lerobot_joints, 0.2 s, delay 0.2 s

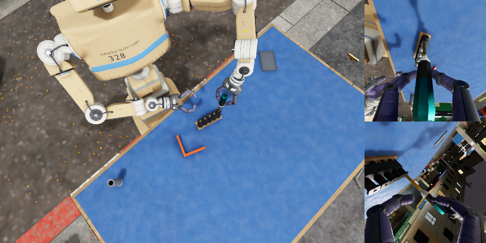R joints 53 4 -100 81 14 -9 14, 385 195 180, 35 92 -18, -57 36 74, 40, tips 0 -29 130, 0 28 131. L joints 112 46 -117 87 -59 25 -22, 470 296 238, 13 -34 -93, 93 37 -1, 23, tips 0 18 145, 0 -21 146. Torso joints 531. Base. Camera 715 -10 1136, -27 8 -96, 46 88 -5
{"right_j1.pos": 52.6, "right_j2.pos": 4.4, "right_j3.pos": -100.1, "right_j4.pos": 81.4, "right_j5.pos": 14.4, "right_j6.pos": -9.3, "right_j7.pos": 14.3, "right_grip.pos": 32, "right_thumb_x.pos": 0.0, "right_thumb_y.pos": -28.6, "right_thumb_z.pos": 130.1, "right_index_x.pos": 0.0, "right_index_y.pos": 27.8, "right_index_z.pos": 130.5, "left_j1.pos": 111.9, "left_j2.pos": 45.9, "left_j3.pos": -117.1, "left_j4.pos": 87.1, "left_j5.pos": -58.8, "left_j6.pos": 24.9, "left_j7.pos": -22.2, "left_grip.pos": 18, "left_thumb_x.pos": 0.0, "left_thumb_y.pos": 17.9, "left_thumb_z.pos": 144.5, "left_index_x.pos": 0.0, "left_index_y.pos": -21.2, "left_index_z.pos": 145.7, "t1.pos": 530.8, "forward.pos": 0.0, "left.pos": 0.0, "turn_left.pos": 0.0}

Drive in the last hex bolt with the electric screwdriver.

{"right_j1.pos": 52.7, "right_j2.pos": 4.3, "right_j3.pos": -100.1, "right_j4.pos": 81.3, "right_j5.pos": 14.4, "right_j6.pos": -9.3, "right_j7.pos": 14.4, "right_grip.pos": 31, "right_thumb_x.pos": 0.0, "right_thumb_y.pos": -28.5, "right_thumb_z.pos": 130.1, "right_index_x.pos": 0.0, "right_index_y.pos": 27.9, "right_index_z.pos": 130.4, "left_j1.pos": 110.8, "left_j2.pos": 45.7, "left_j3.pos": -117.4, "left_j4.pos": 86.9, "left_j5.pos": -58.1, "left_j6.pos": 24.4, "left_j7.pos": -22.3, "left_grip.pos": 6, "left_thumb_x.pos": 0.0, "left_thumb_y.pos": -6.0, "left_thumb_z.pos": 133.5, "left_index_x.pos": 0.0, "left_index_y.pos": 16.8, "left_index_z.pos": 126.5, "t1.pos": 530.3, "forward.pos": 0.0, "left.pos": 0.0, "turn_left.pos": 0.0}
